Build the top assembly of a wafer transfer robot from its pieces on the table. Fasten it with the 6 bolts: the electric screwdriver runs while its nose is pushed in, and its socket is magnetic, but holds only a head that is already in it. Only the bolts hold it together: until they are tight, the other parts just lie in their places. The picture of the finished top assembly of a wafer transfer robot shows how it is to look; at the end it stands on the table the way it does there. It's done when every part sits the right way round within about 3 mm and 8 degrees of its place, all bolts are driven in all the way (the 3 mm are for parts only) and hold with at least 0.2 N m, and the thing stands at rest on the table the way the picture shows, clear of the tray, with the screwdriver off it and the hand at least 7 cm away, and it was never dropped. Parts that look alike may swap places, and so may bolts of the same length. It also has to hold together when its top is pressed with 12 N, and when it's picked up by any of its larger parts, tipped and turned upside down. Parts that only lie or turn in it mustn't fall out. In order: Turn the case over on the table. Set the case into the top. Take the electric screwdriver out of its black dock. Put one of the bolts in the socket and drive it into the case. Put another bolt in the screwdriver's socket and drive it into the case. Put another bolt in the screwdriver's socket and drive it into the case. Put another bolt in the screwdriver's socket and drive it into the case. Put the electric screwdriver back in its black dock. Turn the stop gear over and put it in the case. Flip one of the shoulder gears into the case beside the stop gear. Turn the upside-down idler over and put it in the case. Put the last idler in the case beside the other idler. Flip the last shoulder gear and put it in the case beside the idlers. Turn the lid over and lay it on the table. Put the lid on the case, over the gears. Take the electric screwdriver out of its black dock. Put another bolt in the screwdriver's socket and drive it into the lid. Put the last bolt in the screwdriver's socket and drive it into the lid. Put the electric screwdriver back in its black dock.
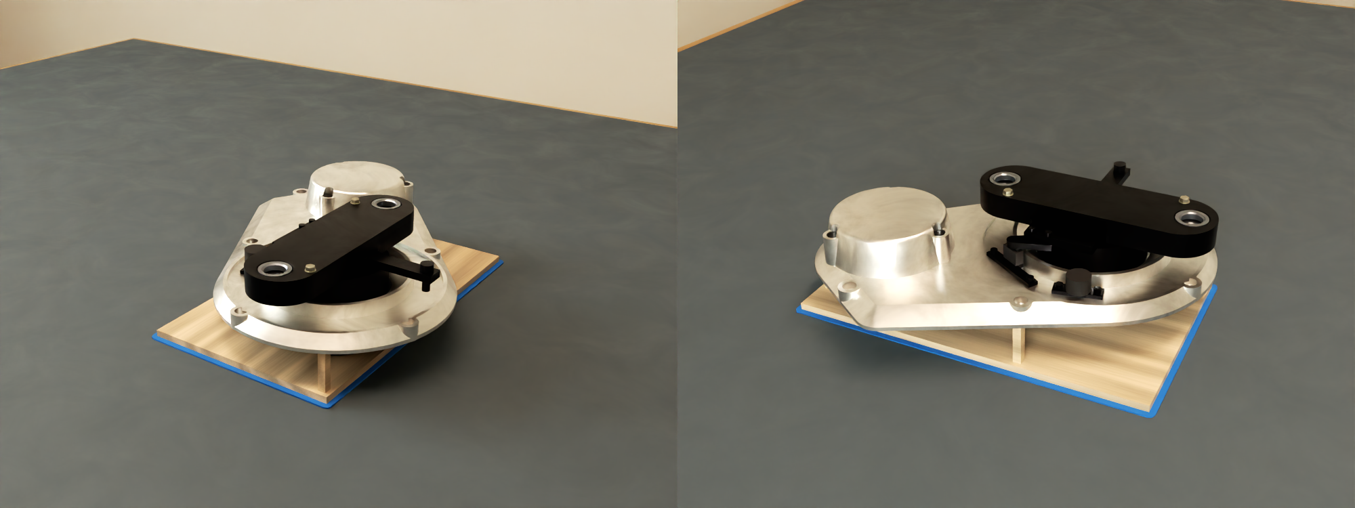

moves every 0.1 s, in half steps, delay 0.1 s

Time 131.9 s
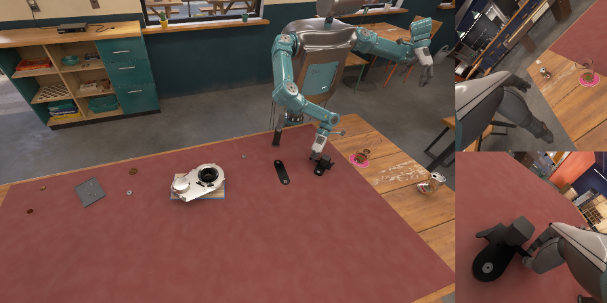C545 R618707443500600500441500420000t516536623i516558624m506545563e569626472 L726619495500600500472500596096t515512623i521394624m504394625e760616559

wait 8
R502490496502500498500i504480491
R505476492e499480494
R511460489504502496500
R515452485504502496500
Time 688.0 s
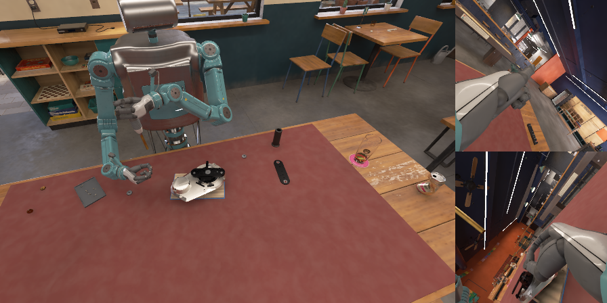C545 R421676399591479536536498407000t518541606i519553608m507545563e345671470 L405599397402495480480498598000t565405579i522459575m505460573e492649460

R502502500500494500500 L500562502494506501500
R500500500500494500500 L498566504494508501500
R500500500500494500500 L497564506494506501500
R500500500500494500500 L496552506496506502500
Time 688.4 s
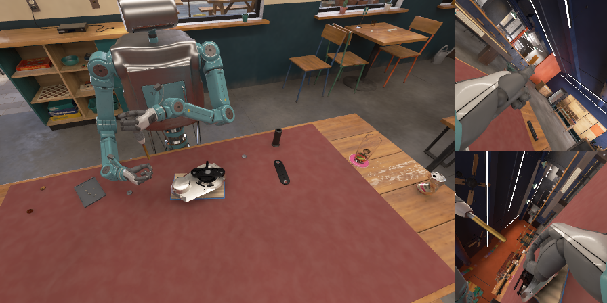C545 R421676399589478540540498408000t518541606i519553608m507545563e345671468 L404612397401493485485502599000t565405579i522459575m505460573e496654466

L498538504
R500500500500498500500 L498520502498502500500
hold
hold
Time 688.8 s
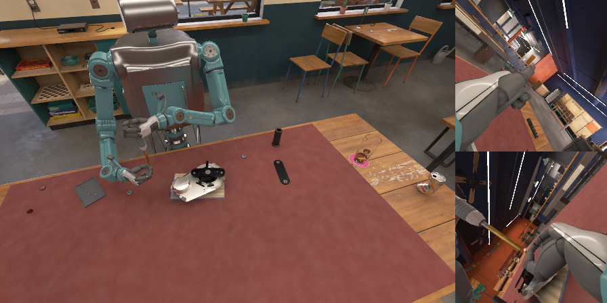C545 R421676399588478542542498409000t518541606i519553608m507545563e345671466 L404619398401491487487504599000t565405579i522459575m505460573e497657471

hold
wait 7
Rt500504497
hold
hold
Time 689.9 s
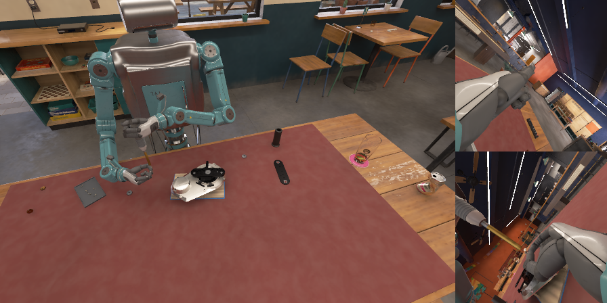C545 R421676399588478542542498409000t518541606i519553608m507545563e345671466 L404619398401492487487504599000t565405579i522459575m505460573e497657471

hold
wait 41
Rt501505498
hold
hold
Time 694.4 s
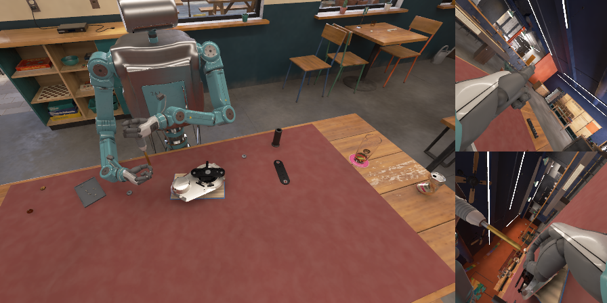C545 R421676399588478542542498409000t518541605i519553608m507545563e345671466 L404619398401492487487504599000t565405579i522459575m505460573e497657471

hold
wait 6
R500498500
R498496500504500494500
R496494500509500493500
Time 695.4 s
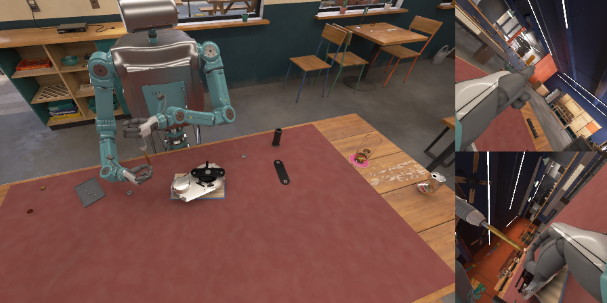C545 R421676399588478542542498409000t518541606i519553608m507545563e345671466 L404619398401492487487504599000t565405579i522459575m505460573e497657471

R498490502509500493500
R498490502506500495500
R500494500
hold
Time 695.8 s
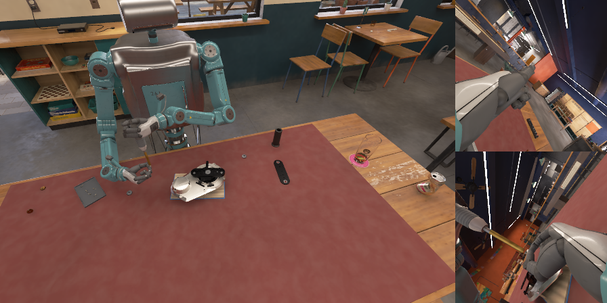C545 R420674400587471540542501409000t518541606i519553608m507545563e345671467 L404619398401492487487504599000t565405579i522459575m505460573e497657471

hold
R500500500
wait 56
R500498500
R500496502
R500496502
R500496502
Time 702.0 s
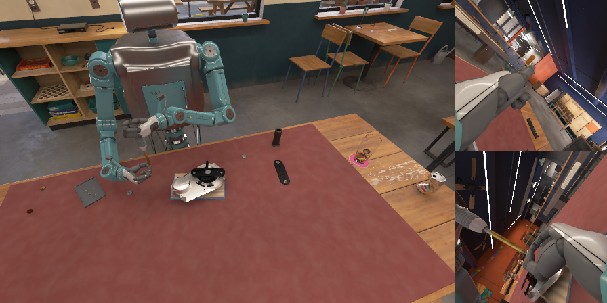C545 R420673399587471540542501409000t518541606i519553608m507545563e345671467 L404619398401492487487504599000t565405579i522459575m505460573e497657471

hold
R500498500
hold
hold
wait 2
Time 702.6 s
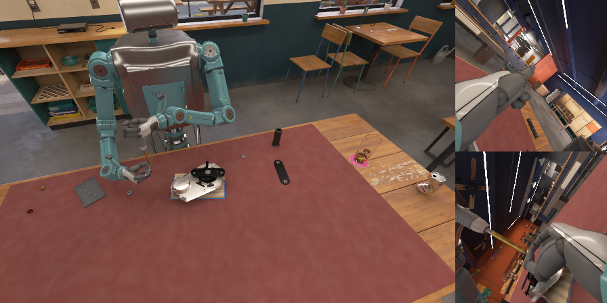C545 R420673400587471540542501409000t518541606i519553608m507545563e345671468 L404619398401492487487504599000t565405579i522459575m505460573e497657471

hold
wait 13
R502498500500494500500
R502500498500480500500e493490459
R502500498500472500500
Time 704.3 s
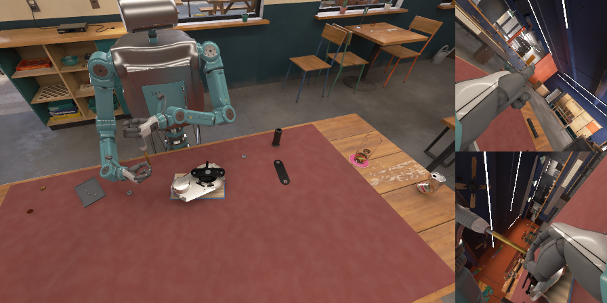C545 R420672400585471543545501411000t518541606i519553608m507545563e345671467 L404619398401492487487504599000t565405579i522459575m505460573e497657471

R500500498500474500500
R500500500498482502500t501505497
hold
R500500500500506500500
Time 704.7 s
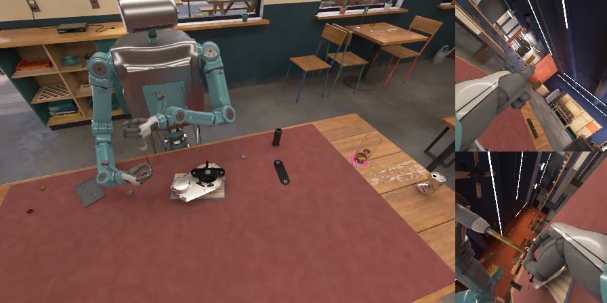C545 R420672400578472556559501419000t518541606i519553608m507545563e345668457 L404619398401492487487504599000t565405579i522459575m505460573e497657471

R498500502500518500500
R498500502500528500500 L500500502
R500500502500536500500
R502500502500538500500
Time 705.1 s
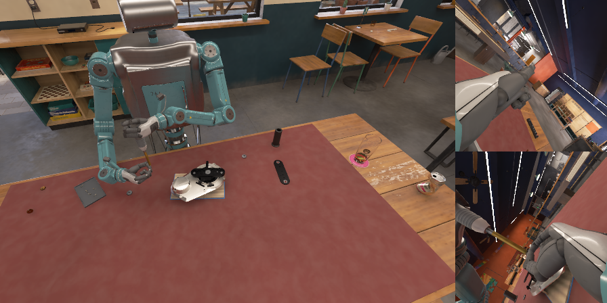C545 R420672400585472545547501412000t518541606i519553608m507545563e344670463 L404619398401492487487504599000t565405579i522460575m505460573e497657471

R502500502500534498500
R500500502500528498500
R500500502500518500500
R500500502500506500500
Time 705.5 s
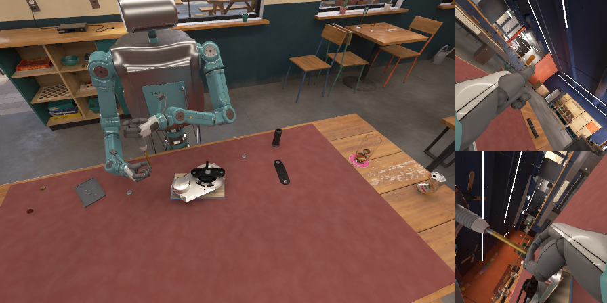C545 R421673399593472524525501403000t518541606i519553608m507545563e346672476 L404619398401492487487504599000t565405579i522460575m505460573e497657471

R498500500500494500500 Lm500499494
R500500498500482500500
R502500498500470500500
R502500498500470500500
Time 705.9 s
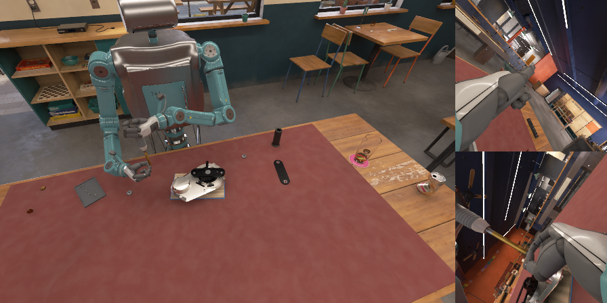C545 R421673399591472531532501405000t518541606i519553608m507545563e346672475 L404619398401492487487504599000t565405579i522460575m505461573e497657471

hold
R500500500500494500500
hold
hold
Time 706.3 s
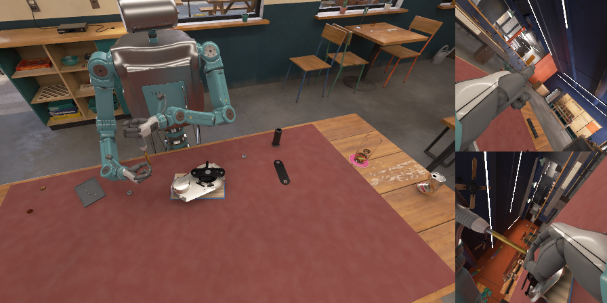C545 R421673400587472541543501410000t518541606i519553608m507545563e345671467 L404619398401492487487504599000t565405579i522460575m505461573e497658471

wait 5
R500502500
R500504500
R500506500
R500508500
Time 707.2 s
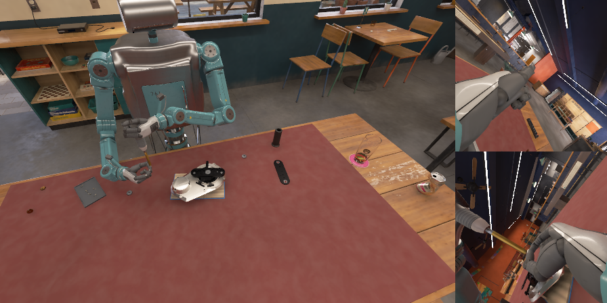C545 R421673400587472541543501410000t519541606i519553608m507545563e345671467 L404619398401492487487504599000t565405579i522460574m505461573e497658471

Rt500505497
R498504500
hold
hold
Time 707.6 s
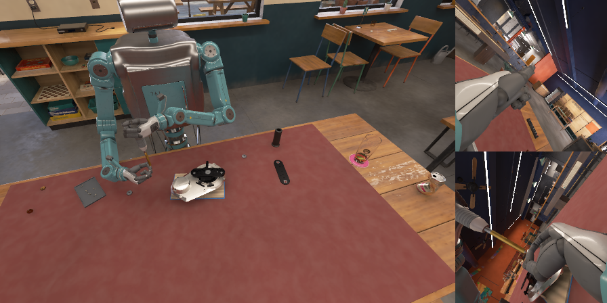C545 R420674400587472541543501410000t519541606i519553608m507545563e345671467 L404619398401491487487504599000t565405579i522460574m505461573e497658471

hold
hold
hold
Rt500503498
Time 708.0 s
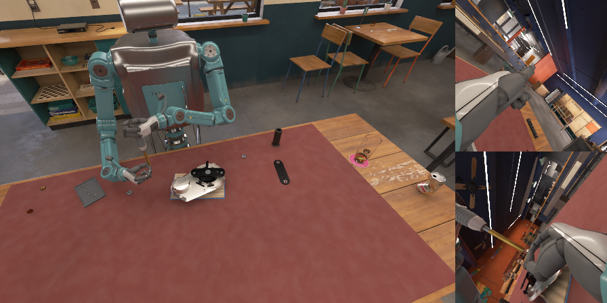C545 R420674400587472541543501410000t518541606i519552607m507545563e345671467 L404619398401491487487504599000t565405579i522460574m505461573e497658471

Rt500502499i500498500m500500502
Rm500499503
Rt500503499i500498499
Rm500500502
L500500500
Rt501504498i501497498m500500501
Ri501496498m500500499
Rt501505497
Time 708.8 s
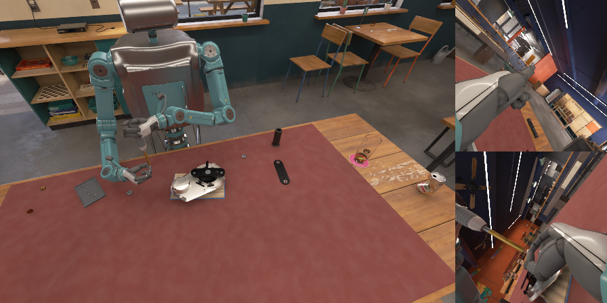C545 R420674399587472541543501410000t517542606i519552607m507544566e345671467 L403619398401492487487504599000t565405579i522460574m505461573e497657471

Ri501495497m500501498
Rm500501498
hold
hold
Rm500500499
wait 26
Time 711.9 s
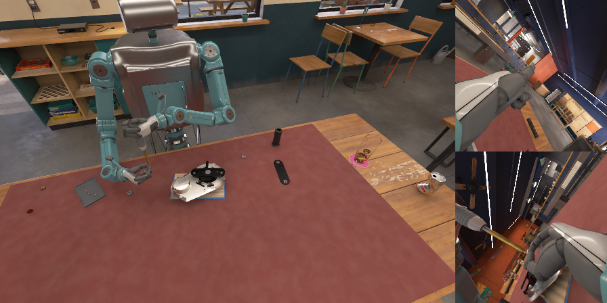C545 R420674400587471541543501410000t517542606i520551607m507545563e345671467 L403619398401492487487504599000t565405579i522460574m505461573e497657471

hold
hold
hold
hold
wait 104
